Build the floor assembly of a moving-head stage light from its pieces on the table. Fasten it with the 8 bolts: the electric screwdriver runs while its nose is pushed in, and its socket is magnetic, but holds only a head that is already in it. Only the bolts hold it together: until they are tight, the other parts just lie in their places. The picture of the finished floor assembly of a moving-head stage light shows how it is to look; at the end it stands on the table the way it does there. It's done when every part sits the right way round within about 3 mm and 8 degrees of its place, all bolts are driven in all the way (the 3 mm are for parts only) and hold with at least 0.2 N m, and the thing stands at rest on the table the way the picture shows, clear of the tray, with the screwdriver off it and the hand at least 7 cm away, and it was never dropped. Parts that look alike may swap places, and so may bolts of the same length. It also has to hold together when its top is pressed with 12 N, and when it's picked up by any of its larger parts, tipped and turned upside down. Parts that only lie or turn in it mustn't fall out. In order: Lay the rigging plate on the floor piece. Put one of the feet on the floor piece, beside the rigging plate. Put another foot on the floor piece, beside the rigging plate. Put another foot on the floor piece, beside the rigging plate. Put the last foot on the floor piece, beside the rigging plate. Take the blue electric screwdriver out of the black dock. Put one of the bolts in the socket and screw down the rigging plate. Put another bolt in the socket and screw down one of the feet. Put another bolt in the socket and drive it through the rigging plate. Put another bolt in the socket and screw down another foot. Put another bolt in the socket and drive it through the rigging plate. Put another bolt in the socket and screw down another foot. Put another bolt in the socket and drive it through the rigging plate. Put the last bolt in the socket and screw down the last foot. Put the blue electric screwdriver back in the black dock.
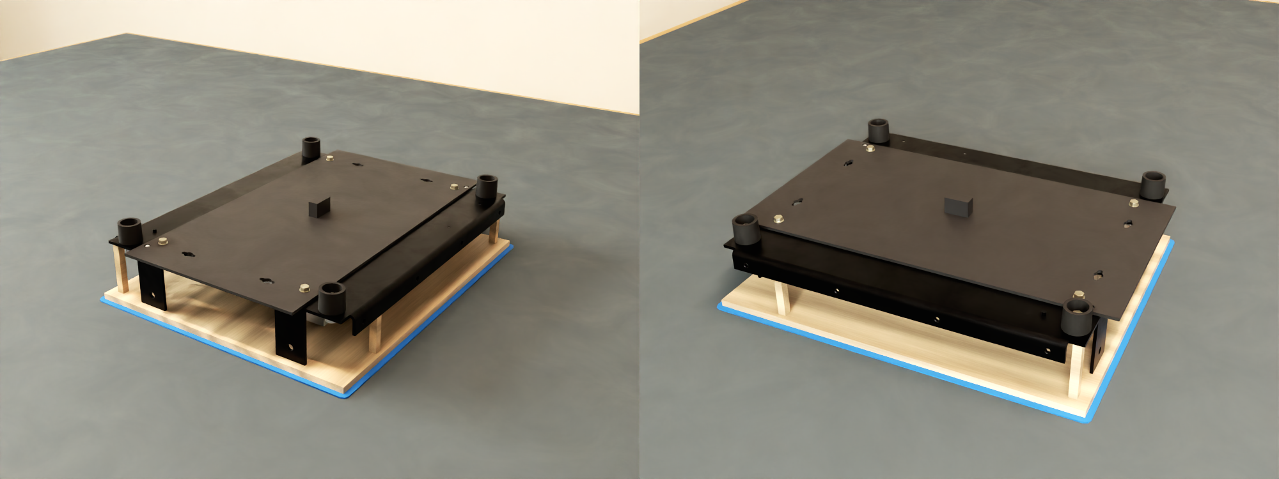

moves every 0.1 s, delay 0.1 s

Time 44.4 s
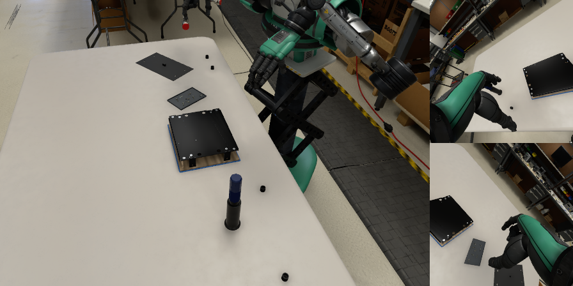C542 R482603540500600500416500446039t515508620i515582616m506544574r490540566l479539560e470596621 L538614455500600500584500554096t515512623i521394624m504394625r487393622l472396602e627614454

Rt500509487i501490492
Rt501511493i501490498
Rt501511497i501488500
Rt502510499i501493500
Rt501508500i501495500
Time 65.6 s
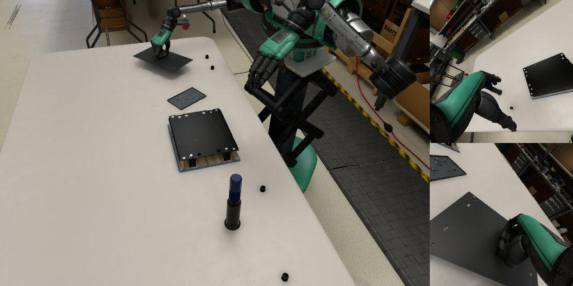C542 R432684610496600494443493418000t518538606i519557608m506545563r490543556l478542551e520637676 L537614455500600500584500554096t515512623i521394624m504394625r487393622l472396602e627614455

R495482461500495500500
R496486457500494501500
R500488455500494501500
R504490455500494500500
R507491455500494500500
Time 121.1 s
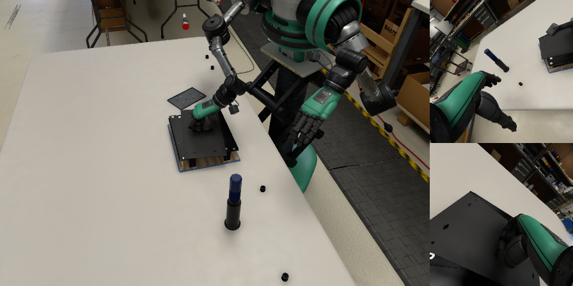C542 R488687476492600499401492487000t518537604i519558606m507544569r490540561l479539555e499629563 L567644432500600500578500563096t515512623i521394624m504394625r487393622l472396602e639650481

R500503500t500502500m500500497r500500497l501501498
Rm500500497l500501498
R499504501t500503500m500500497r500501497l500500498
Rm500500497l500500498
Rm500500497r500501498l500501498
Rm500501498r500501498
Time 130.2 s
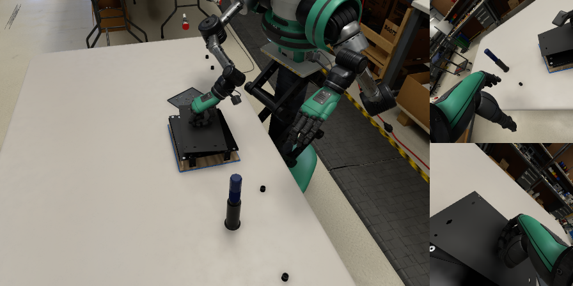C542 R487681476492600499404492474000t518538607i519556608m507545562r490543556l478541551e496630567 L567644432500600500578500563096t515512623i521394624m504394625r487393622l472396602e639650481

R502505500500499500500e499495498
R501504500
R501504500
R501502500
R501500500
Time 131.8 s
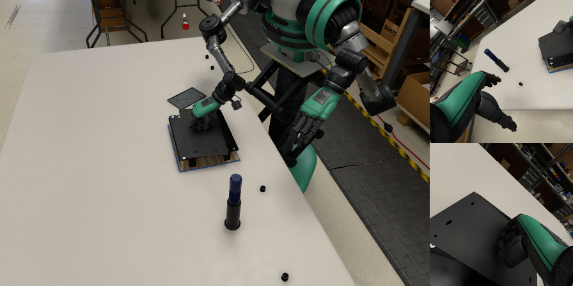C542 R488685476492600499404492474000t518538607i519556608m507545562r490543556l478541551e496630567 L567644432500600500578500563096t515512623i521394624m504394625r487393622l472396602e639650481

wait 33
Rt502521483
hold
hold
hold
hold
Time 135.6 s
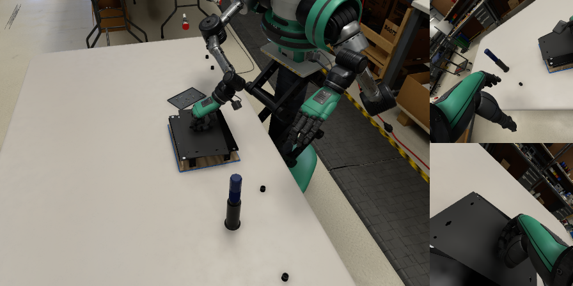C542 R488685476492600499404492474000t518538606i519556609m507545562r490543556l478541551e496630567 L567644432500600500578500563096t515512623i521394624m504394625r487393622l472396602e639650481

hold
hold
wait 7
R500497500
R500497500500499500500
R500497500500498500500
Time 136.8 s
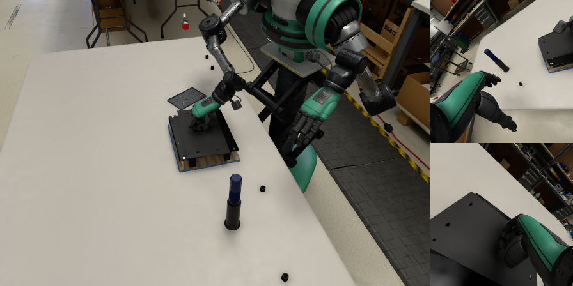C542 R488685476492600499404492473000t518538606i519557609m507545562r490543556l478541551e496630567 L567644432500600500578500563096t515512623i521394624m504394625r487393622l472396602e639650481

R499498500500497500500
R499499500500497500500
R500499500500497500500
R501499500500497500500
R501499501500497500500
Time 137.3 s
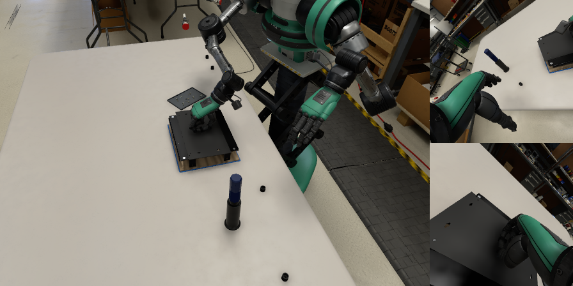C542 R488686476492600498406492468000t518538606i519557609m507545562r490543556l478541551e495630568 L567644432500600500578500563096t515512623i521394624m504394625r487393622l472396602e639650481

R501499501500497500500
R501499501499497500500
hold
R500498501500499500500
R501498500
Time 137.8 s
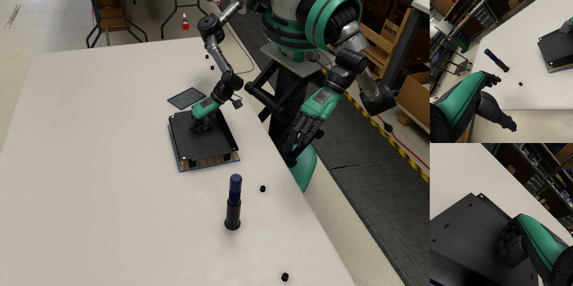C542 R488686476493600498407492464000t518538606i519557609m507545562r490543556l478541551e494631569 L567644432500600500578500563096t515512623i521394624m504394625r487393622l472396602e639650481

hold
R500498500
R499498501
hold
hold
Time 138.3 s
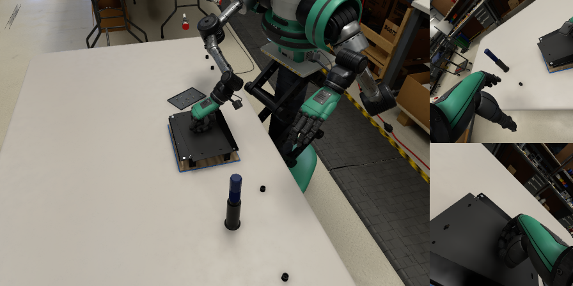C542 R488687476493600498407492464000t518538606i519557609m507545562r490543556l478541551e494631569 L567644432500600500578500563096t515512623i521394624m504394625r487393622l472396602e639650481

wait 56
R501497500
R501496500
R501494500
R500492501
R500492501500501500500
R500492501500502500500
R501493500500503500500e501495496
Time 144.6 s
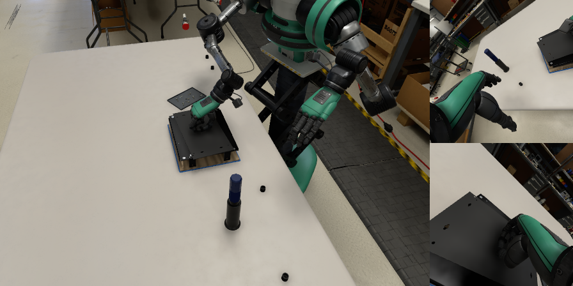C542 R488685476493600498407492465000t518538606i519557609m507545562r490543556l478541551e494630569 L567644432500600500578500563096t515512623i521394624m504394625r487393622l472396602e639650481

R501495500500504500500
R501496500500504500500
R501496500500504500500
R501495500500503500500
R501496500500502500500
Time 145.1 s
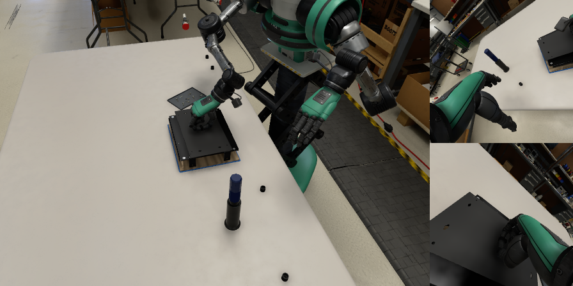C542 R488683476493600498404492472000t518538606i519557609m507545562r490543556l478541551e495629567 L567644432500600500578500563096t515512623i521394624m504394625r487393622l472396602e639650481

R500496501500502500500
hold
hold
hold
hold
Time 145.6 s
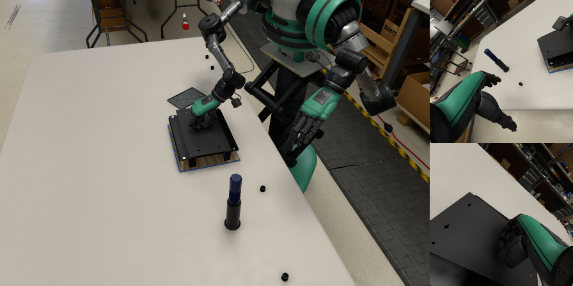C542 R488683476493600498404493474000t518538606i519557609m507545562r490543556l478541551e496629567 L567644432500600500578500563096t515512623i521394624m504394625r487393622l472396602e639650481

hold
hold
hold
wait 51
R501498500
hold
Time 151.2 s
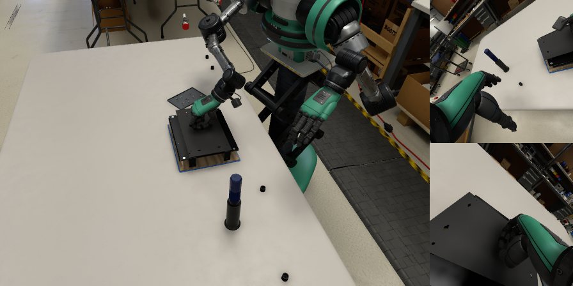C542 R488683476493600498404493473000t517538606i519557609m507545562r490543556l478541551e496629567 L567644432500600500578500563096t515512623i521394624m504394625r487393622l472396602e639650481

R501500500
R500501501
R500501501
R500500501
R501501500
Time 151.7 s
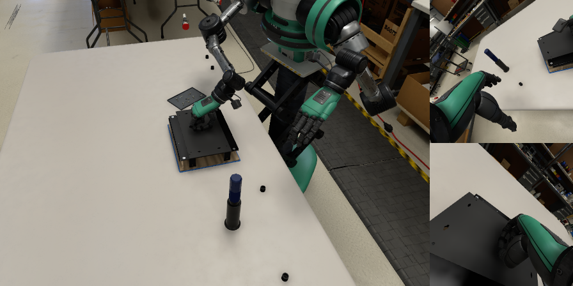C542 R488685476493600498404493473000t517538606i519557609m507545562r490543556l478541551e496630567 L567644432500600500578500563096t515512623i521394624m504394625r487393622l472396602e639650481

R501501500
R501501500
R501500500
R501500500
R501499501
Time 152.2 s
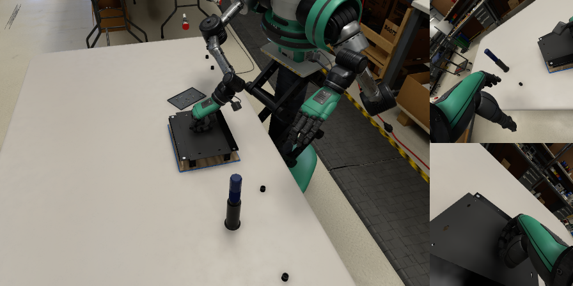C542 R488686475493600498404493473000t517539606i519557609m507545562r490543556l478541551e497631567 L567644432500600500578500563096t515512623i521394624m504394625r487393622l472396602e639650481

hold
hold
hold
R499498501
hold
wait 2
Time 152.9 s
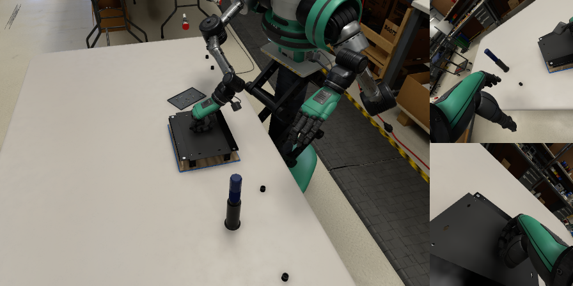C542 R488687476493600498404493473000t518539606i519557609m507545562r490543556l478541551e496631567 L567644432500600500578500563096t515512623i521394624m504394625r487393622l472396602e639650481

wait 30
Rt504521484
hold
hold
hold
hold
hold
hold
hold
hold
hold
hold
hold
hold
hold
hold
hold
hold
hold
hold
hold
hold
hold
hold
hold
hold
R501499500t502513492i502488493
Rt500501499i500499499
Rt500499500i500501500
R501499500t499498500i498502500
Rt500497500i499503500
Rt500496500i499503500
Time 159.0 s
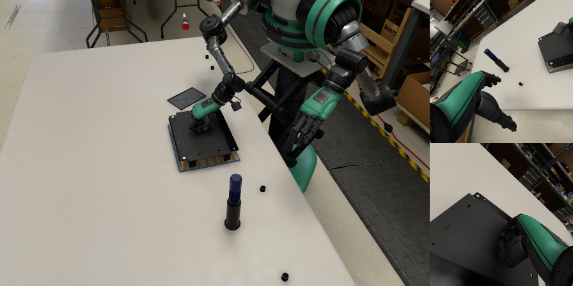C542 R488686476493600498404492473000t517537606i518559609m507545562r490543556l478541551e496631567 L567644432500600500578500563096t515512623i521394624m504394625r487393622l472396602e639650481

Rt500494500i499505499m500499504r500498503l500499503
Ri500503499m500498507r500499505l500499504
Rm500498508r500499505l500499504
Rm500500506r500499506l501499505
R500499500m500501505l501499504
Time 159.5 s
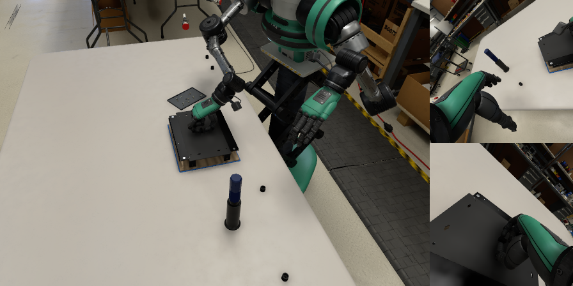C542 R488686476493600498404492473006t517531606i518563608m507543570r490542561l478540555e496631567 L567644432500600500578500563096t515512623i521394624m504394625r487393622l472396602e639650481

R500497500r500499504l501499504
R500493500
R500486500
R500482500
R500481500m500500501
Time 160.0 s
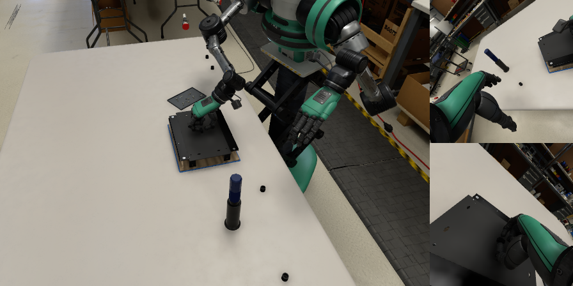C542 R488683476493600498404493473007t517531606i518563608m507544573r490541565l479539559e496629567 L567644432500600500578500563096t515512623i521394624m504394625r487393622l472396602e639650481

R500486500e497492499
hold
hold
hold
hold
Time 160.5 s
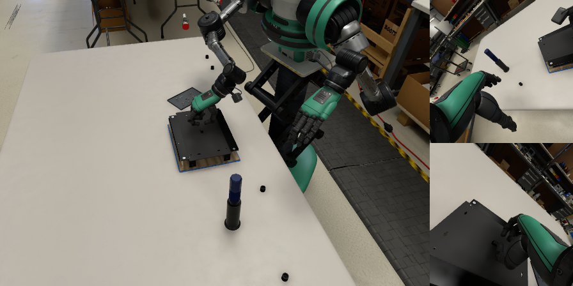C542 R488678476493600498404492473007t517531606i518563608m507544574r490541565l479539559e495627567 L567644432500600500578500563096t515512623i521394624m504394625r487393622l472396602e639650481

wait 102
R500497500
R500493500
R500491500
R500491500
R500493500
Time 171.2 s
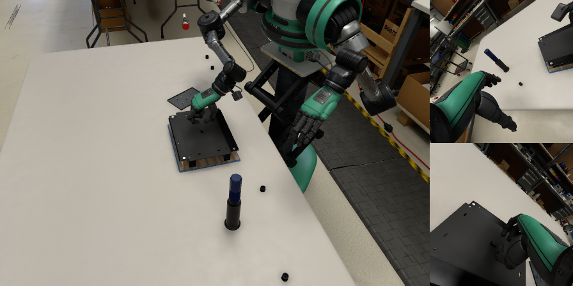C542 R488675475493600498404492473007t517531606i518563608m507544574r490541565l479539559e494626567 L567644432500600500578500563096t515512623i521394624m504394625r487393622l472396602e639650481

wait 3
R500500500
hold
hold
R500495501e502503501 L501496500
R500487501e509506503 L501489500e497493500
R501479501499500501500e517504504 L501480500e497485501
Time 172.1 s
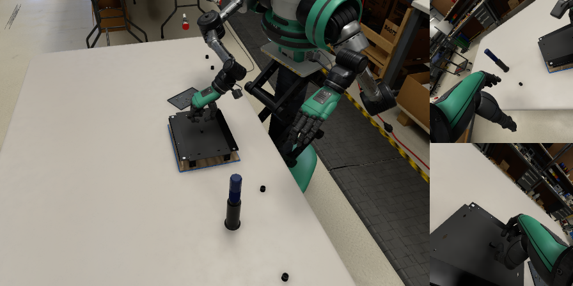C542 R488673476493600498404493474007t517531606i518563608m507544574r490541565l479539559e496627567 L567643432500600500578500563096t515512623i521394624m504394625r487393622l472396602e638649481

R501473501e522496504 L501473501499500501500e498477502
R501471501e524490503 L501470501e500472503
R500472501e525486502 L500471501e500470503
R500475500500500500500e526485502 L500474500e499471503
R500480500e526487501 L499478499501500499500e498475504
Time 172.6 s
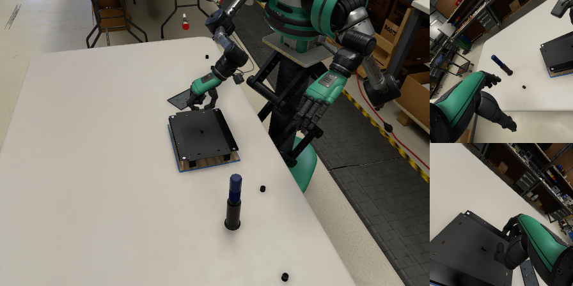C542 R488657476492600498404492474007t517531606i518563608m507544574r490541565l479539559e506623568 L567628432499600499578501563096t515512623i521394624m504394625r487393622l472396602e638636481

R500487500500500500500e525492501 L499485499e497481505
Re522500500
R501500501500500500500
hold
hold
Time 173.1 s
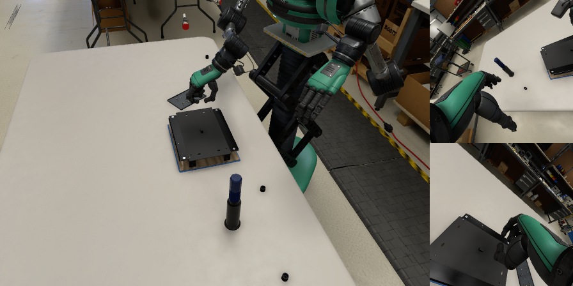C542 R488654476493600498404493474007t517531606i518563608m507544574r490541565l479539559e514622568 L567624432500600500578500563096t515512623i521394624m504394625r487393622l472396602e638631482

R499498499
hold
hold
hold
Li499500500m500504500
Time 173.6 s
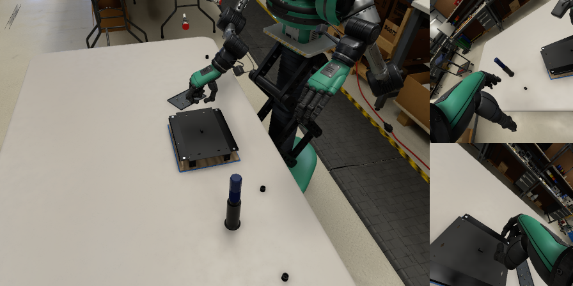C542 R488654476493600498404492474007t517531606i518563608m507544574r490541565l479539559e514622568 L567624432500600500578500563096t515512623i521394624m504394625r487393622l472396602e638631482

Li498500500m500524497r500516501l500505502
Li496500500m501551480r500543492l502529507
Li495500500m502556456r502563465l506558492
Lm502536456r503550448l507559464
Lm501514472r503524456l505535455
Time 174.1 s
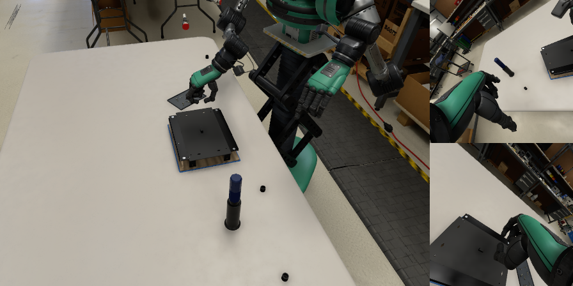C542 R488654476493600498404492474007t517531606i518563608m507544574r490541565l479539559e514622568 L567624432500600500578500563072t515512623i516396624m506455582r490460581l479460584e638631482

Ll501508466
Lm500501495l500499486
Lr500499496l500500494
hold
hold
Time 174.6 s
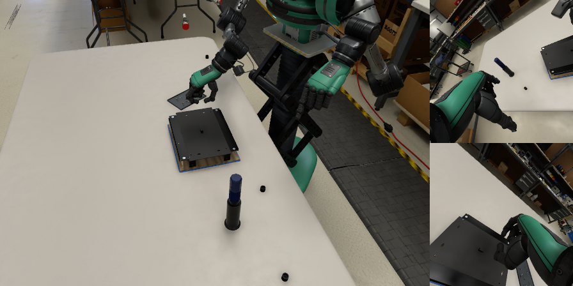C542 R488654476493600498404492474007t517531606i518563608m507544574r490541565l479539559e514622568 L567624432500600500578500563071t515512623i515396624m506456575r490460566l478461560e638631482

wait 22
R500500501 Lt500498501i500502501
R498499506500499500500 L496498498502499498500t500493501i500508501
R495498513500498500500e485503514 L492497494504497496500t500488501i500512501
R490497525500496499500e472503526 L487505490507495493500t500486501i500512500
R486496536501493499500e466506537 L483516487510492490500i500511500
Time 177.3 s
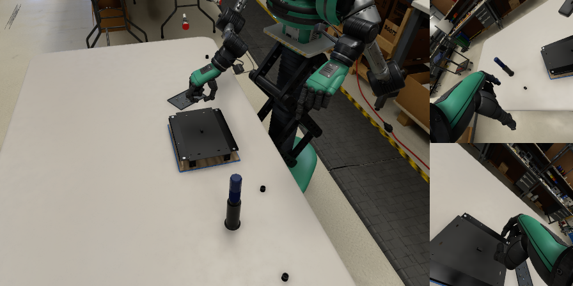C542 R486653481493600498405492471007t517531606i518563608m507544574r490541565l479539559e508623574 L564624429505600506575492566054t515502625i515408626m506456575r490460566l478461560e636627476

R483494546501491499500 L481529486512489488500i500511500
R482493552501490498500 L482538485512487487500t500497498i500512500e489476477
R481491555501489498500 L485545485510485489500t500493500i500511500
R481491556501489498500e479504559 L488548485507483493500t500489500i500511500
R481491556501489499500 L488550488503483501500t500489500i500505500e492512505
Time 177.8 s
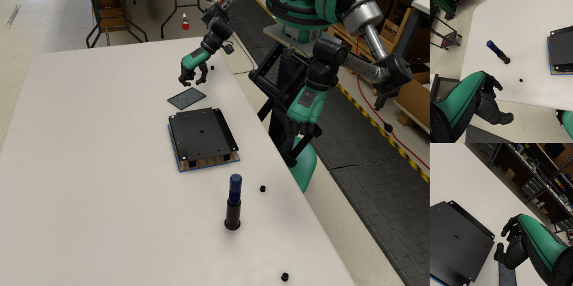C542 R477650507495600498411494454007t517531606i518563608m507544574r490541565l479539559e495628601 L557644422520594529553465577034t515490625i516425626m506457575r490460566l478461560e629619467

R481490555502489499500 L488550489498483508500t500491500i500505500
R481491555502489498500e495498558 L490550491494484514500t500491500
R481492555501489498500 L492548494491486518500t500498499i500506499m500500499
R481493556501489499500 L495549496490488520500t501485497i502517496m500500497r500500498l501499498
R481492556501489499500 L497550497490489521500t502474492i504528490r500500497
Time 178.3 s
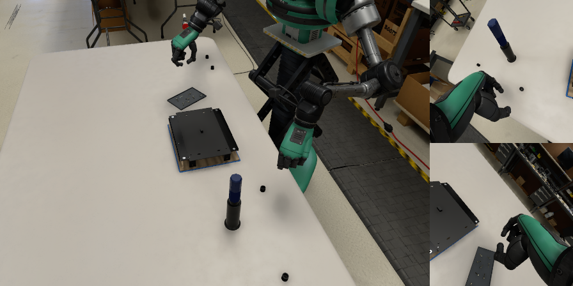C542 R467646535497600499422497438007t517531606i518563608m507544574r490541565l479539559e491626632 L550669418491597522538483591018t515479624i516435625m506457573r490460566l478461559e633631479

R481492556501489498500 L498547498492491518500t502474493m500500497l501499497
R482493554501489498500 L498541498493493515500t499507502i497485503m500500502r500500501l500500501
R484494549501491499500 L498530499495495511500i497478506
R485494542501492499500 L500520500497497506500
R489495531501494499500 L500510500i498493501
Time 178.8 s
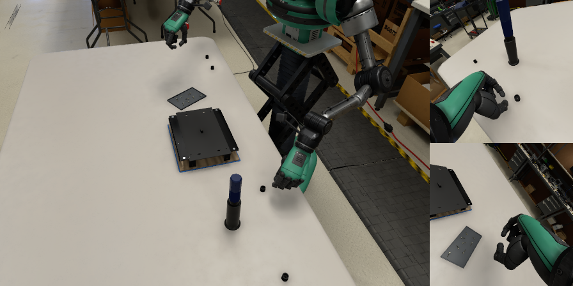C542 R458642561499600500434499425007t517531606i518563608m507544574r490541565l479539559e496611661 L549688416467594511530499596015t515474624i516431625m506457574r491460565l479460559e634640493

R492497521501496499500 L500504500l500501501
R496499511500498499500
L500500500500500501500
R500500500500500500500
hold
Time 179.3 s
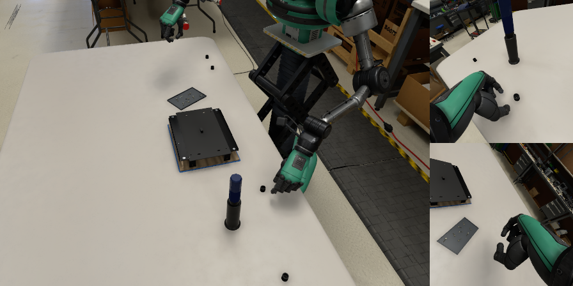C542 R456641567500600500438500422007t517531606i518563608m507544574r490541565l479539559e497605666 L548689416466594510529500596018t515476624i515430625m506457574r491460566l479461560e634641493

hold
hold
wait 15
L498500500
L493502502
L486505504
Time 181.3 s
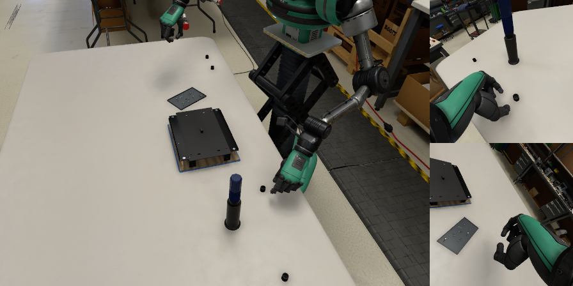C542 R456641567499600500437500422007t517531606i518563608m507544574r490541565l479539559e497605666 L547689417466594510529500596018t515476624i515430625m506457574r491460566l479461560e633641493

L480510506
L481512506
L489512504
L497509502
hold
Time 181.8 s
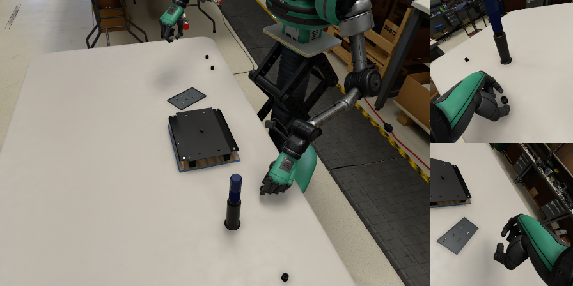C542 R456642567499600501437500422007t517531606i518563608m507544574r490541565l479539559e497605666 L540695419466594510530500596018t515476624i515430625m506457574r491460566l479461560e628644494

hold
hold
L500500500t500495500i500503500
hold
Li500504500
Lt500496500i500504500
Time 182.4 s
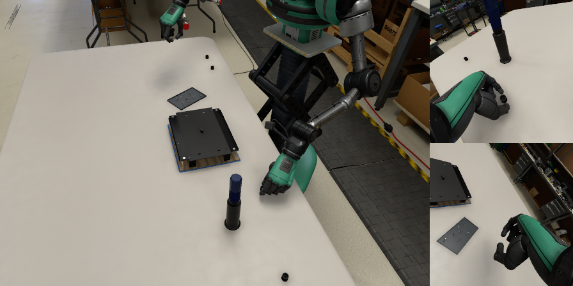C542 R456642567499600500437500422007t517531606i518563608m507544574r490541565l479539559e497605666 L540695419466594510529500596012t515472624i515433625m506457574r491460566l479461560e628644494

Lt500497500
Lt500497500i500504500
Lt500497500i500504500
Lt500497500i500504500
Lt499497500i500504500
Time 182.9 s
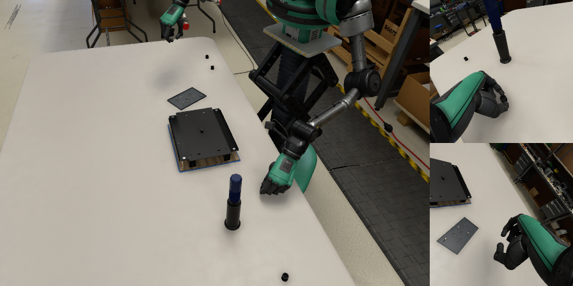C542 R456642567499600500437500422007t517531606i518563608m507544574r490541565l479539559e497605666 L540695419466594510529500596005t515468624i515438625m506457574r491460566l479461560e628644494

Lt500496500i500501500
Lt500497499i500503499l500500499
Lt501494498i501507498m500500497r499500497l501500497
hold
Lt501493498i501508498m500500497
Li501507498m500500497r500500497l501500497
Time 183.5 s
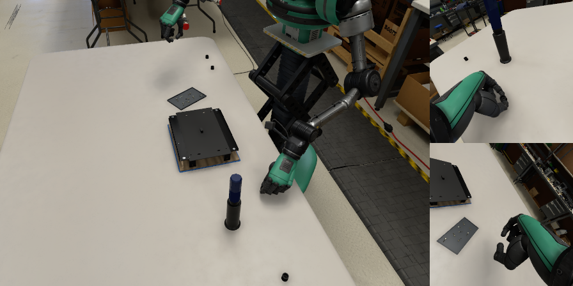C542 R456642567499600500437500422007t517531606i518563608m507544574r490541565l479539559e497605666 L540695419466594510529500596004t515467624i515439625m506456571r490460563l479461557e628644494

Lm500500497
Lm500500497r500500497
Lm500500497r500499497l500499498
Lm500500497
L500499500m500500497
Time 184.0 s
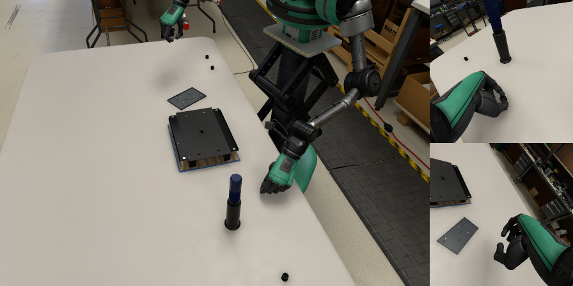C542 R456642567499600500437500422007t517531606i518563608m507544574r490541565l479539559e497605666 L540695419466594510529500596004t515467624i516439625m506456566r490459559l479460553e628644494

L500495500m500499498r500499499l500499499
L500488502r500499499
L496481511500498500500l500499499
L491477523500495500500r500499499
L486476536500490500500
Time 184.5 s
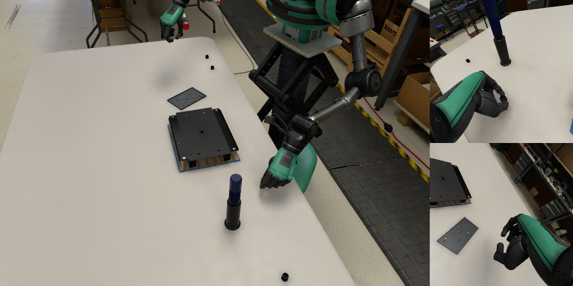C542 R456642567499600501437500422007t517531606i518563608m507544574r490541565l479539559e497605666 L539688423466593509526500596004t515467624i516439625m506455565r490458558l478459552e628645497

L483477545500487500500
L481479549500485500500
L480481549500484500500e480514531
L481483546501486500500
L483486540501490500500e484506516
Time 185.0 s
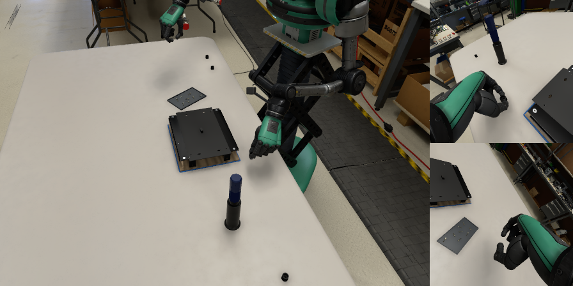C542 R456642567499600501437500422007t517531606i518563608m507544574r490541565l479539559e497606666 L530677446464593500501501600004t515467624i516439625m506455565r490458557l478459552e620652513

R500499500 L487493528500494499500e493501505
L493501516e499499497
L497504507
L500503502501500500500
hold
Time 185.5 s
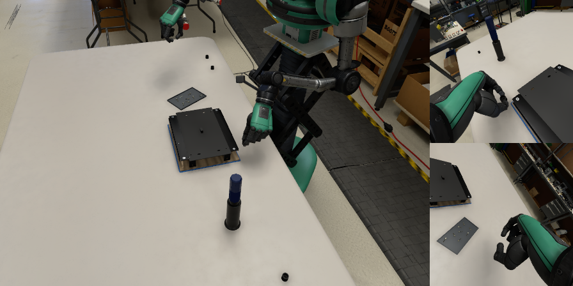C542 R456641567499600501437500422007t517531606i518563608m507544574r490541565l479539559e497605666 L526677454465594498495500600004t515467624i516439625m506455565r490458557l478459552e619652514

hold
hold
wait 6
Li501506498
hold
hold
